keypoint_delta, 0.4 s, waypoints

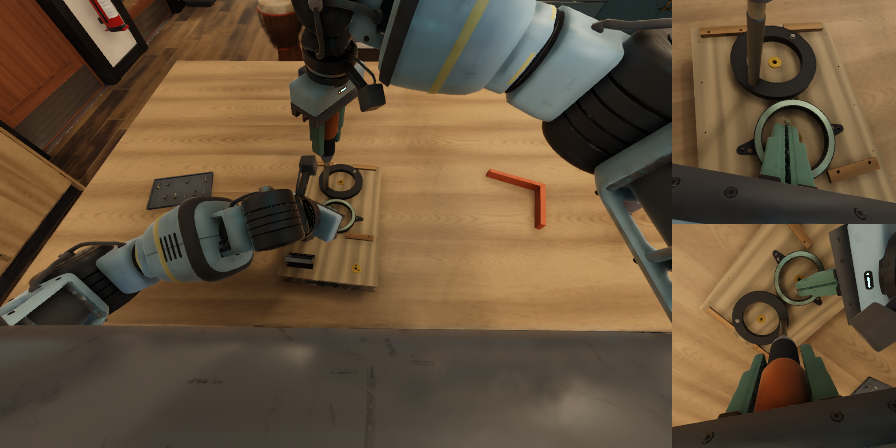R -17 287 348, -6 100 7, -63 2 -78, 36. L -14 424 284, 33 75 57, 86 0 -50, 2. Base. Camera 473, 0 86 51, 100 0 0

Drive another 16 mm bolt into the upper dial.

R501500502480501469525499526 L501511503494502500501502495 B500500500
